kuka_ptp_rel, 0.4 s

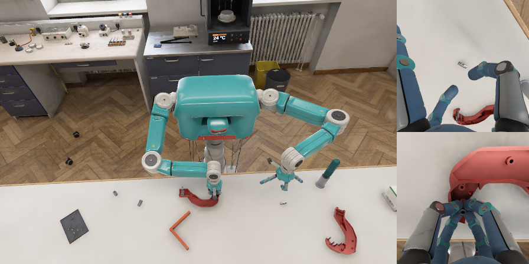R joints 68 23 -74 99 -110 86 43, 377 -22 795, -1 4 -100, -72 -69 -2, 7, tips 0 -10 124, 10 0 124, 0 10 124, -11 0 123. L joints 70 74 -68 119 -90 84 -120, 402 298 910, 0 0 -100, -100 -1 0, 25, tips 0 19 111, 96 0 109, 0 -19 111, -96 0 108. Torso joints 410. Base. Camera 962 -74 1930, -67 -2 -74, 1 100 -4

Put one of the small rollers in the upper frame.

R: GRIP(17.4)
R: SET_thumb({thumb_x 0.0, thumb_y -8.8, thumb_z 1.2})
R: SET_index({index_x 10.9, index_y 0.5, index_z 1.6})
R: SET_middle({middle_x -0.5, middle_y 9.7, middle_z 1.7})
R: SET_ring({ring_x -8.6, ring_y 0.5, ring_z 1.1})
